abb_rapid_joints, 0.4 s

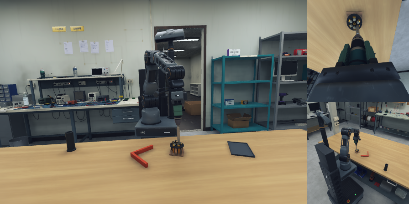R joints -25 12 104 2 63 -67, 440 182 206, 0 4 -100, -100 -1 0, 35. Torso joints 406. Base. Camera 1158 143 369, -98 -11 -15, -10 99 -4
MoveAbsJ [-24.7,12.1,103.9,2.2,63.1,-67.0], vmax, fine, tool0;
g_MoveTo 35.4;
Set_torso [405.5];
Set_base [0.0,0.0,0.0];

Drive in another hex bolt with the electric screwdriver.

MoveAbsJ [-24.7,13.5,105.2,1.9,60.7,-66.9], vmax, fine, tool0;
g_MoveTo 0.0;
Set_torso [404.0];
